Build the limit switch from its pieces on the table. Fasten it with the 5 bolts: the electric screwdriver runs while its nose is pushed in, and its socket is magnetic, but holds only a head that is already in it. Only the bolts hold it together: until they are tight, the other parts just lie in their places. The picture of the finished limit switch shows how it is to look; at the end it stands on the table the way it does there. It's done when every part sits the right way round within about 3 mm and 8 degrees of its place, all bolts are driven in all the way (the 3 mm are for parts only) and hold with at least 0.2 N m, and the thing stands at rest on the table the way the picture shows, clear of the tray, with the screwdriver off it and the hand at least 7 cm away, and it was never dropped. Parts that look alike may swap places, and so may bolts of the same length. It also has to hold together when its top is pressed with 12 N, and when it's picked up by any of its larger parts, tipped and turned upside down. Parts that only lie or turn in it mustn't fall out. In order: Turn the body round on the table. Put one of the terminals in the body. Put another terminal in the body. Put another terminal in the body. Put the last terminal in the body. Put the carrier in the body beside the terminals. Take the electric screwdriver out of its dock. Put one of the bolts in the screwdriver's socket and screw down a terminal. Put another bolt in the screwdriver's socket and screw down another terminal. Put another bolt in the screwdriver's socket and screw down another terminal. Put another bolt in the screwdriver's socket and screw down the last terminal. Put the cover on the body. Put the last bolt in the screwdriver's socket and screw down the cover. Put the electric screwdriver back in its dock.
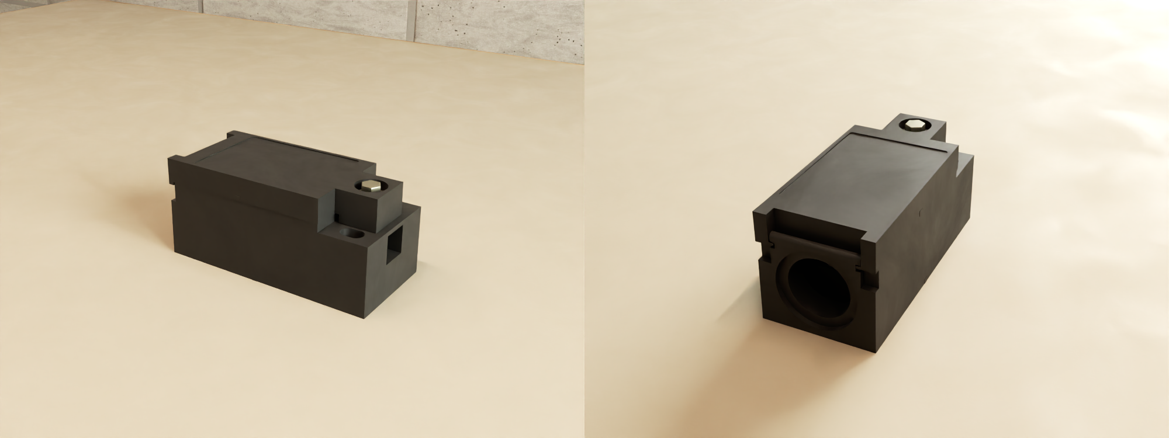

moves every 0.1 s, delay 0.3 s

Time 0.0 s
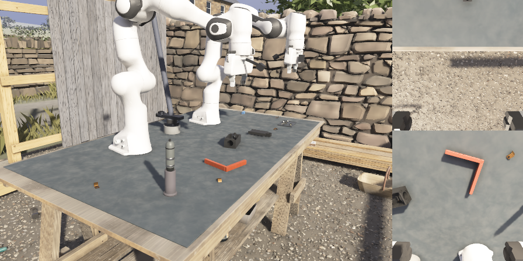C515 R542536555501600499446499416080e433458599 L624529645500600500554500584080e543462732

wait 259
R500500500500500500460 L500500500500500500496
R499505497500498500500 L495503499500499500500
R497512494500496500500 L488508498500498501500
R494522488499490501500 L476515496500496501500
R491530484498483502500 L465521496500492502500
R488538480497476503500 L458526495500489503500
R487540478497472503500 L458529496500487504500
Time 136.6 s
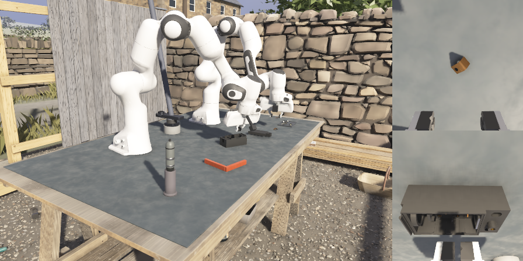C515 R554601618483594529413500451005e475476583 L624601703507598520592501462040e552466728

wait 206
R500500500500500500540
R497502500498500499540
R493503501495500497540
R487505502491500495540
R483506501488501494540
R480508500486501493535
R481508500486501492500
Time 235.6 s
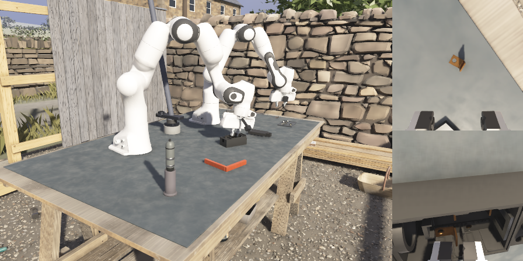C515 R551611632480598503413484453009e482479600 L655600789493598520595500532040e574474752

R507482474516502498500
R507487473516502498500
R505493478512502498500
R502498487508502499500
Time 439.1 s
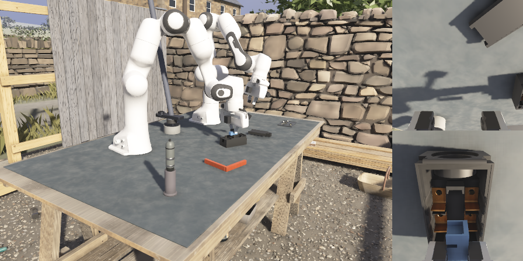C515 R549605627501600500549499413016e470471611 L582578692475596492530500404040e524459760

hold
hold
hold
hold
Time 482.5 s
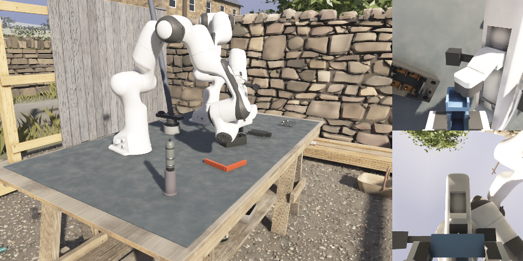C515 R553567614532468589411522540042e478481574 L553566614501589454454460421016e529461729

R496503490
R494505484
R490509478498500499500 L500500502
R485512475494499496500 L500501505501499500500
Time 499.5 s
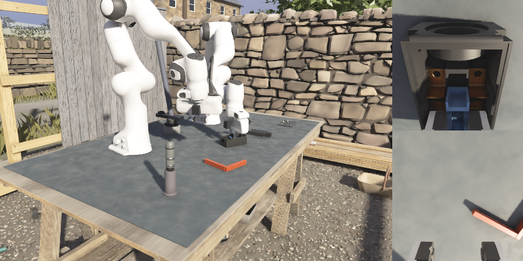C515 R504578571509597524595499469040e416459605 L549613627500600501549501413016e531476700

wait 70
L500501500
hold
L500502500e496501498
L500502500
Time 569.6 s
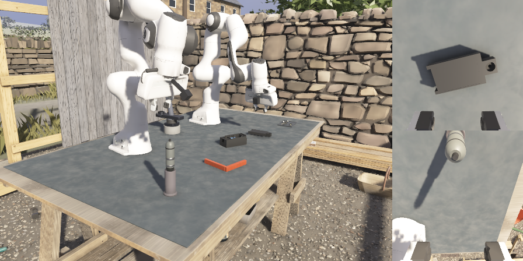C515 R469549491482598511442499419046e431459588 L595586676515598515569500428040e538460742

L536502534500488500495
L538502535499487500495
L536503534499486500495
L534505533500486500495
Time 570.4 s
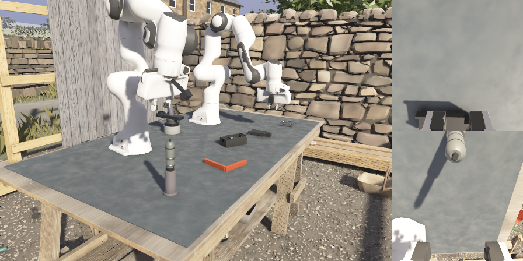C515 R469549491483598511442499419046e431459588 L622588701509598518589500454018e543461739

L535506535501485499500
L533508533501486499500
L533511535501487499500
L534513535501488500500
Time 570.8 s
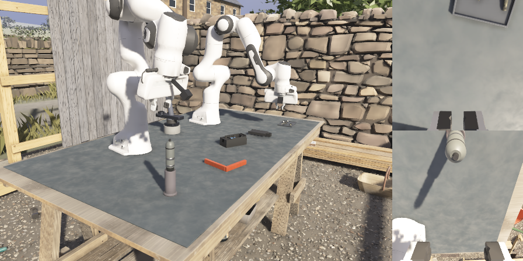C515 R470549491482598511442499419046e431459588 L634591714505598519595501470010e547463732

L533514532501490499500
L529513527501493499500
L520511520e519514491
L512508513
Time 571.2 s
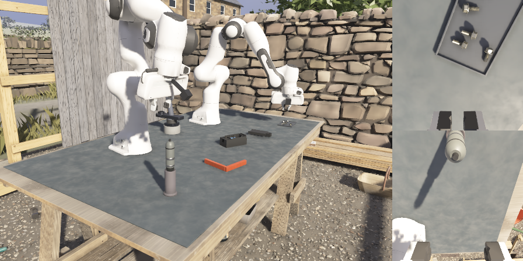C515 R469549491482598511442499419046e431459588 L650596730501598521600501490010e559471722

L505504505500500499500
hold
hold
L500500500500500500500
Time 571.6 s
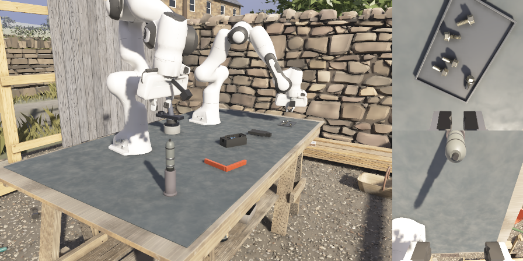C515 R470549491482598511442499419046e431459588 L656599736501598521600501493010e565475720

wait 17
R502504498500499499500
R505509495499496498500
R510520493498492495500
R515529491496487492500
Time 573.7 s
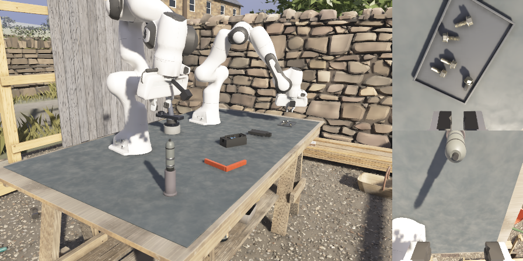C515 R469549491482598511442499419046e431459588 L656599736501598521600500493010e565476719

R515537492496485490500
R513539494495484490500
R508534496495487492500
R505525498496491494500
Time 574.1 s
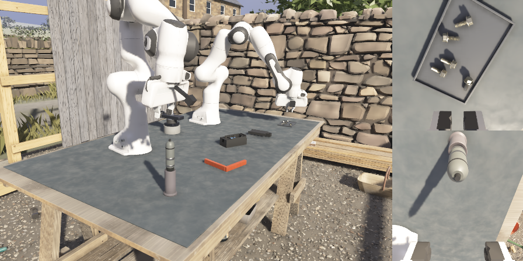C515 R473556488488599507451500413046e433459585 L656599736501598521600500493010e565476719

R502514498
R501506499499498498500
hold
hold
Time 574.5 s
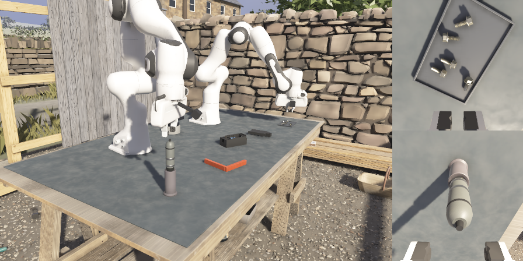C515 R477570486498600500468500405046e436461580 L656599736501598521600500493010e565476719

hold
hold
hold
hold
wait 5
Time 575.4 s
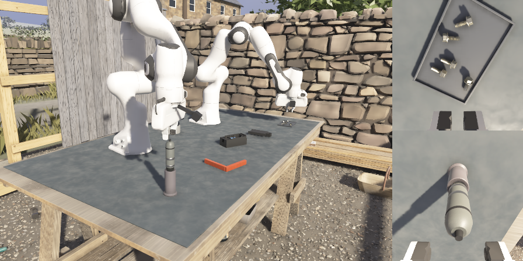C515 R477571486500600499470499405046e436461580 L656599736501598521600500493010e565476719

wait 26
R500504500
R500508500
R501515500
R501520499
R501522500
R500519500
R500513500
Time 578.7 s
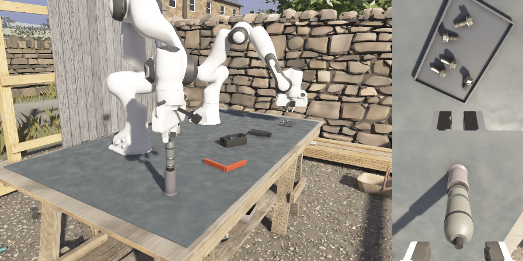C515 R478574486500600499470499405046e437461578 L656599736501598521600500493010e565476719

R499510501
R499506501
R499504501
hold
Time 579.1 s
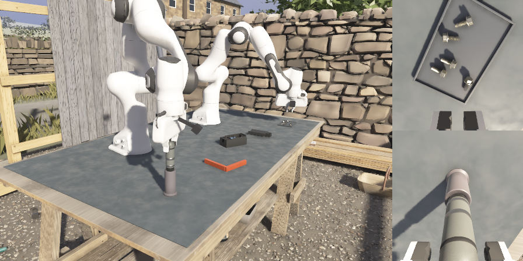C515 R478582486500600499470499405046e440463574 L656599736501598521600500493010e565476719

hold
R500500500500500500460
R500500500500500500460
R500500500500500500460
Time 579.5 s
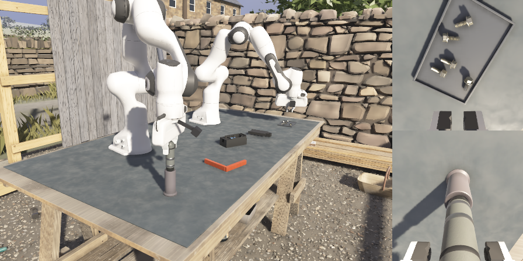C515 R477584486500600499470499405046e440463573 L656599736501598521600500493010e565476719

hold
R500500500500500500469
hold
hold
hold
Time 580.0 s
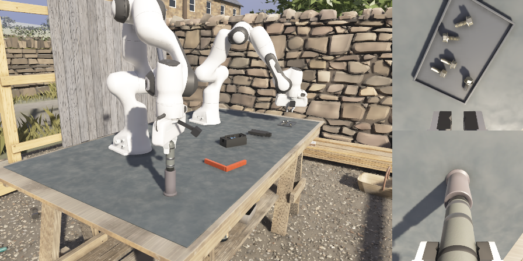C515 R477584486500600499470499405031e440463573 L656599736501598521600500493010e565476719

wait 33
R500499500
R500497501
R499491501
R499483500
R499473499
R500465500
R501461502
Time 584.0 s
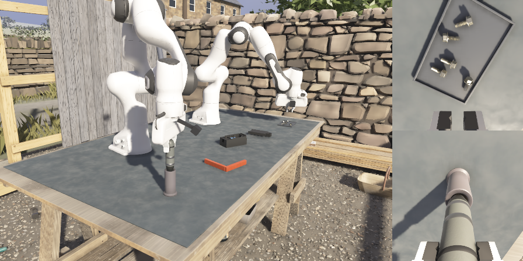C515 R477581486500600499470499405031e439463575 L656599736501598521600500493010e565476719

R502460503
R505461507
R509465514500498500500
R514473525500496500500
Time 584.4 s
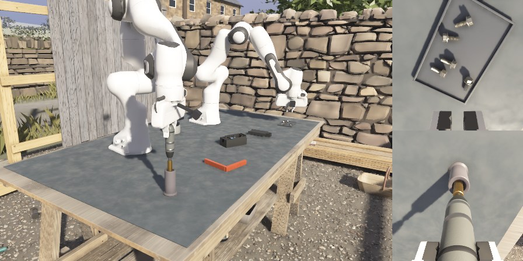C515 R477566487500600499470499405031e434460583 L656599736501598521600500493010e565476719

R519481536500493500500
R524487544500491500500
R525492546500490500500
R526495546501489500500
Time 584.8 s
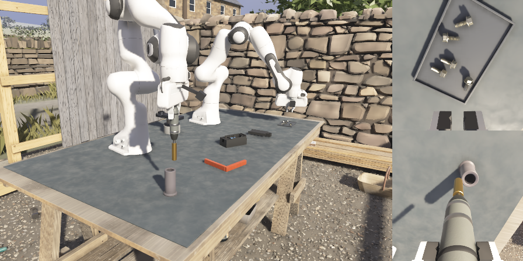C515 R483554497500600499475499403031e428458593 L656599736501598521600500493010e565476719

R526495547501489500500
R526495547501489500500
R525497546500489500500
R524499545500488500500
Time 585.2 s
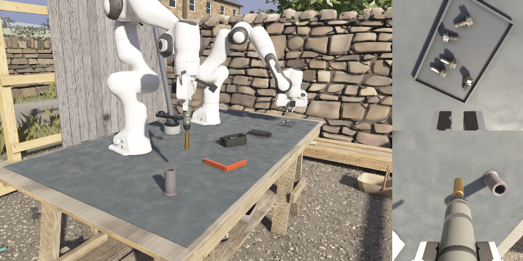C515 R493552516500600499490499401031e423458603 L656599736501598521600501493010e565476719

R524499546500488500500
R525499546501489500500
R525499546501489500500
R524499545501489500500
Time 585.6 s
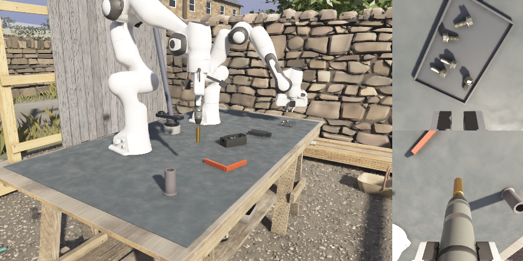C515 R502551533500600498504498400031e420459608 L656599736501598521600500493010e565476719

R523498546500489499500
R524498547500489499500
R526498547500488499500
R526500548501488500500
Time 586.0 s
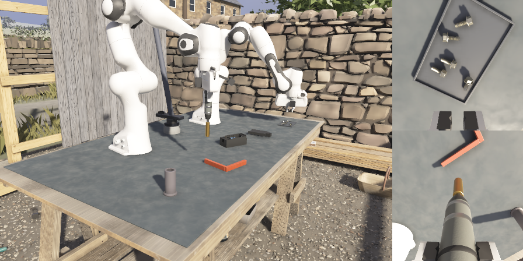C515 R512551552500600499520499402031e417459611 L656599736501598521600501493010e565476719

R526500548501489500500e509499500
R526499549501490500500
R525500549500490500500
R524500548500492500500
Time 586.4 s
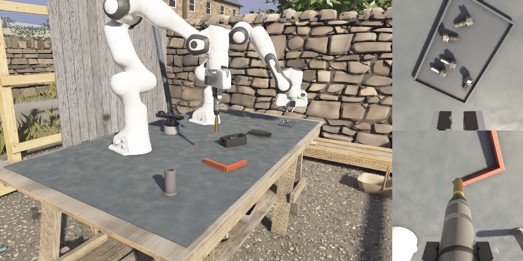C515 R523551572501600499536499407031e417460611 L656599736501598521600500493010e565476719

R522500544500494500500
R520499536501497499500
R515499525
R510500514
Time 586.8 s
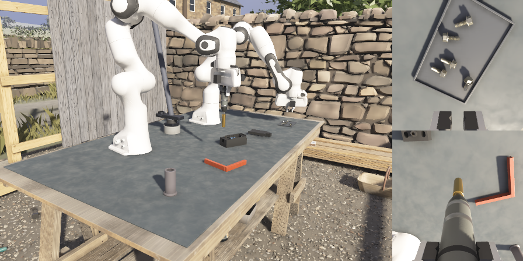C515 R534551594500600498548499412031e423459610 L656599736501598521600500493010e565476719

R505500506
hold
hold
hold
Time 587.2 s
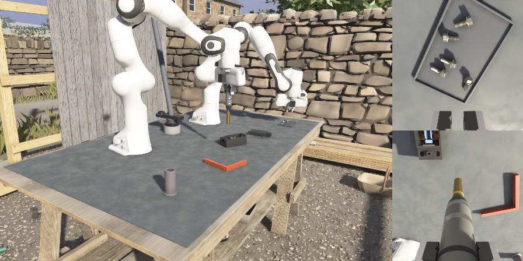C515 R538551601501600499549499413031e426459609 L656599736501598521600500493010e565476719

hold
hold
hold
hold
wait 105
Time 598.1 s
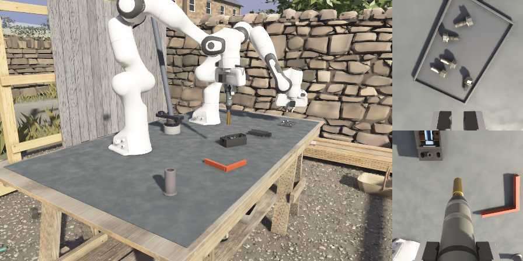C515 R538551601501600499549499413030e426459609 L656599736501598521600500493010e565476719

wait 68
L500499500500501500500
L500498503499505501500
L500497507498511502500
L500499514497519504500
L500503517496525505500
L501509520495529505500
L501513519495531505500
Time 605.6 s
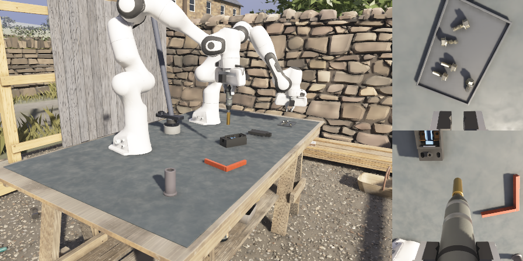C515 R538551601501600499549499413030e426459609 L656599738501598519598502482010e565475722

L502514519495532504500
L502514518494533504500e514505516
L502515517494532503500
L501517515494531502500
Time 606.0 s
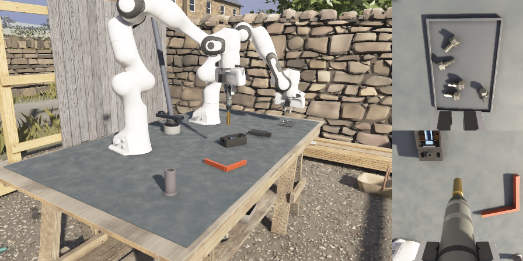C515 R538551601501600499549499413030e426459609 L656603745500599513581507442010e569474729

L501519514495529502500
L501519512496525501500
L501517508497517500500
L501513505498509500500
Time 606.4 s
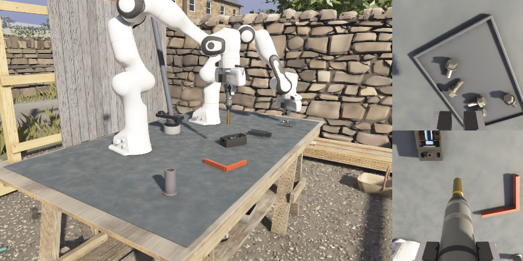C515 R538551601501600499549499413030e426459609 L657610753500600504542503409010e577478738

L500507501499504500500
hold
hold
hold
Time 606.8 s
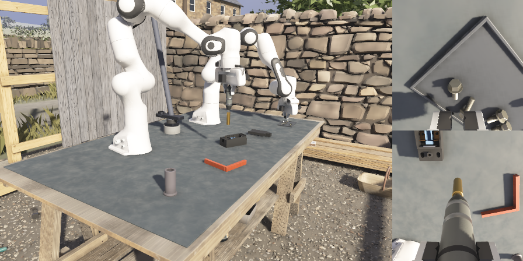C515 R538551601501600499549499413030e426459609 L657616755500600501525501403010e580480742

L500500500
hold
hold
R500499500500499500500
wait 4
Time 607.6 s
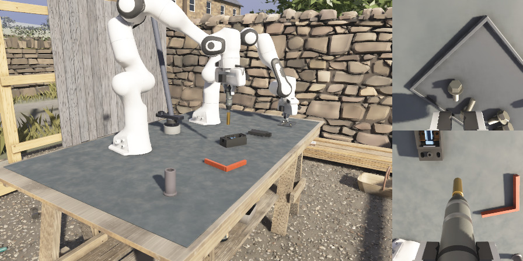C515 R538551601501600499549499413030e426459609 L657616755500600500525500403010e580480742

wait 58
L500503500
L500506500
L500509500500499500500
L500509501
L500508501
L501505501
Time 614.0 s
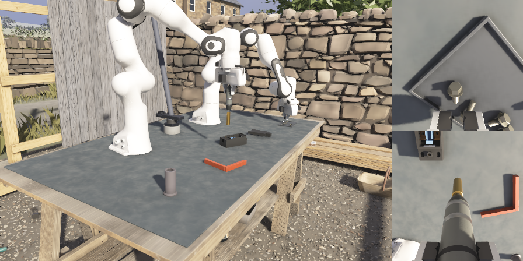C515 R538551601501600499549499413030e426459609 L657617755500600500525500403010e581481742

L502503501
L504502501
L505501501
L505500501
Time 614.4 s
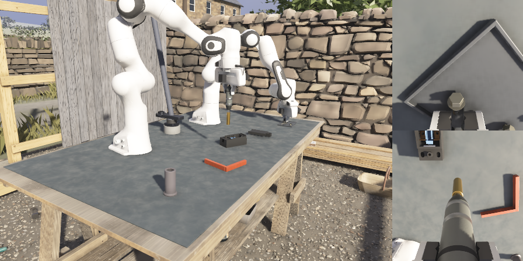C515 R538551601501600499549499413030e426459609 L657620755500600500526500403010e583483742

L504500502
L503500501
L501502500
L500503500
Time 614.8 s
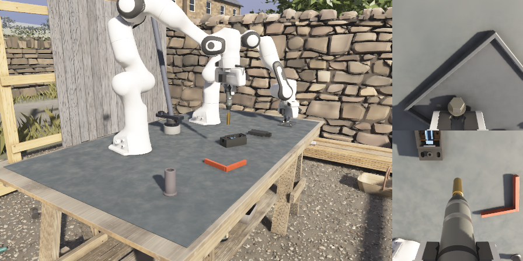C515 R538551601501600499549499413030e426459609 L659621756500600500526500403010e584484742

L500503500
L500502500
hold
L499501500
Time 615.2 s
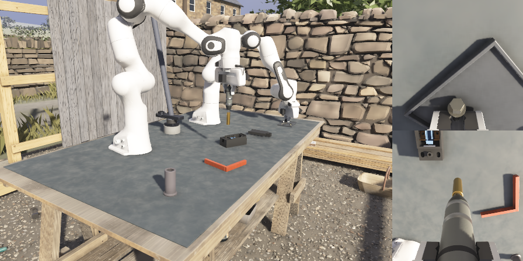C515 R538551601501600499549499413030e426459609 L660621756500600500526500403010e585485742

L500501500500500500490
hold
L500500500
hold
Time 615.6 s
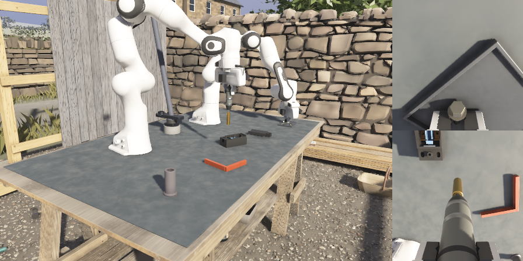C515 R538551601501600499549499413030e426459609 L660622756500600500526500403010e585485742

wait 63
L500499500
R499499500 L500497500
R498498500 L499493497
L494486491
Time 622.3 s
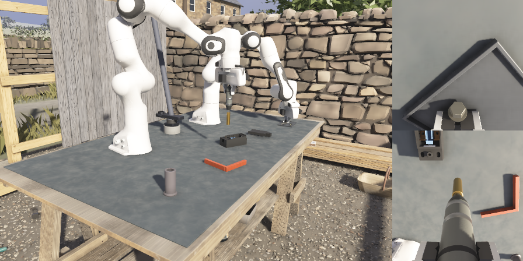C515 R538551601501600499549499413030e426459609 L660622756500600500526500403005e585485742

L489480482
L482477473
L476479466500498501500e473480486
L474481460499493503500
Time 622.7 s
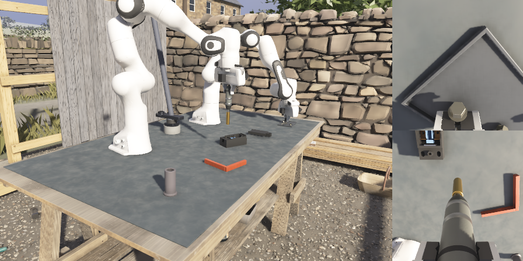C515 R538551601501600499549499413030e425459609 L658618754500600500526500403005e583483742

L474484455498487505500
L473487454496478508500
L472490454495471511500
L471492455495467514500
